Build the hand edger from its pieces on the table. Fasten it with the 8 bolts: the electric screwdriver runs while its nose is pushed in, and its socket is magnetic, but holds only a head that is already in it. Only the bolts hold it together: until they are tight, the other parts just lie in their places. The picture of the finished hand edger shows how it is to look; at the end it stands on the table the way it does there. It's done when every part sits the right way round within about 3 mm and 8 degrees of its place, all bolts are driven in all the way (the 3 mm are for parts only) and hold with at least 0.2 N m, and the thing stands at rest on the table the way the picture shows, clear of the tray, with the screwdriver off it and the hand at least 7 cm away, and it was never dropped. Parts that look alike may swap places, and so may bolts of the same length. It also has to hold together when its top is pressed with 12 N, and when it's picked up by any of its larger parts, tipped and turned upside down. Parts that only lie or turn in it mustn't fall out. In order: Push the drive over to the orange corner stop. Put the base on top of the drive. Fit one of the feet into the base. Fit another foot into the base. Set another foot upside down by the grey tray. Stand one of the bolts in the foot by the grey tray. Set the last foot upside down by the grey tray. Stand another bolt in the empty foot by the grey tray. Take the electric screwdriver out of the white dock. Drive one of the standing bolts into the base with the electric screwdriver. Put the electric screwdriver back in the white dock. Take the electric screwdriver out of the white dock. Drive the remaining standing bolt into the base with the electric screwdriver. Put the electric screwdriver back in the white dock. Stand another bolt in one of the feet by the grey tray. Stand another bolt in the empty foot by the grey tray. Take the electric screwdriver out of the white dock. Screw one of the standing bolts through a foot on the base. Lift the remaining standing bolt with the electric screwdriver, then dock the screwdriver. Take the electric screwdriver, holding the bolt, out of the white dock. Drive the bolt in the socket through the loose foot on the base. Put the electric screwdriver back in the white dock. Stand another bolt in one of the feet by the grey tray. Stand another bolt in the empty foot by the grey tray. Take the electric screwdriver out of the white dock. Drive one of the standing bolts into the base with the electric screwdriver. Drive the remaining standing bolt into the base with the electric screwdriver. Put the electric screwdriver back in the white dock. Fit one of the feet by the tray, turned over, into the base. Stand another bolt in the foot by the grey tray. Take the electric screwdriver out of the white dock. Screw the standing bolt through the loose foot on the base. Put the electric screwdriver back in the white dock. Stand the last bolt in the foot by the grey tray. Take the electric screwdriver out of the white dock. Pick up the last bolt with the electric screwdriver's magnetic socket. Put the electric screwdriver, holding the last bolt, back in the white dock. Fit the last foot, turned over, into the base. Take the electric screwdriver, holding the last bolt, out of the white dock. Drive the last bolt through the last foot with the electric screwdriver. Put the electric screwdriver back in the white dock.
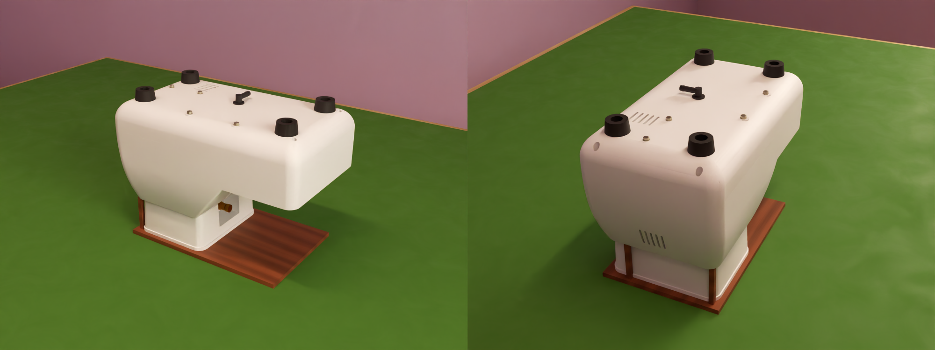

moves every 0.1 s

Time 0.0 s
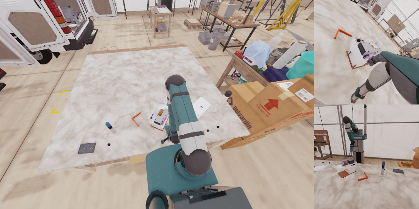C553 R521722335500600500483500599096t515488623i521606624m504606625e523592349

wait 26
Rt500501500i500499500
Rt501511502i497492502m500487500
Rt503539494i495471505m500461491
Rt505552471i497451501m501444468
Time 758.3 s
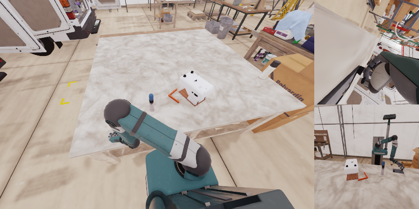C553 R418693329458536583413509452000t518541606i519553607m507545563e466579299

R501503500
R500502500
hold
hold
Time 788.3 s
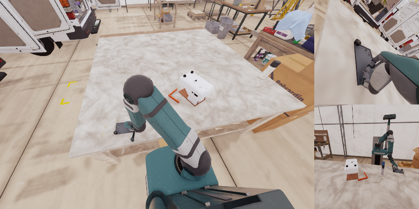C553 R447699336500599511415495552000t518539605i519555607m506545563e486561309

R500497500
hold
hold
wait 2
R500503499
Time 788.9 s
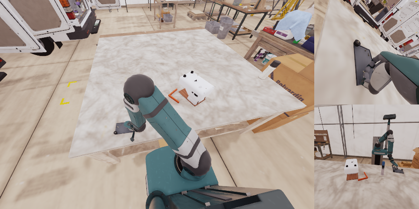C553 R447698336501599511415495552000t518539605i519555607m506545563e486561309

R500508499
R500508499
hold
hold
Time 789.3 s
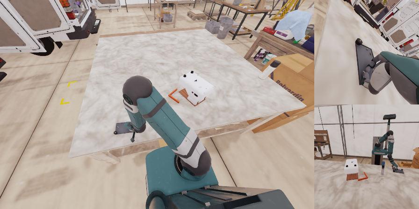C553 R447701336501599511415495552000t517539605i519555607m506545563e485563309

Rt501503499
hold
Rt500502500i500498499
Rt500501500i500499500
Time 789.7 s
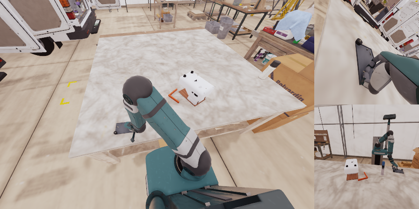C553 R447701336500599511415495552000t518539606i519555607m506545563e485563310

Rt500499500i500501500
Rt500496500i500503499
Rt500495500i500505500
Ri500504500
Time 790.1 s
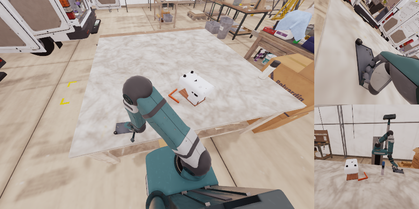C553 R447701336500599511415495552001t518536606i519558607m506545563e485563310

Rt500497500
hold
Rt500498500
Rt500498501
Rt500498501
Rt500498501
hold
hold
Rt500498501
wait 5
Rt500499502
hold
hold
hold
hold
Rt500499500
hold
hold
hold
hold
Rt499498500
hold
hold
hold
hold
Rt500499501
hold
hold
hold
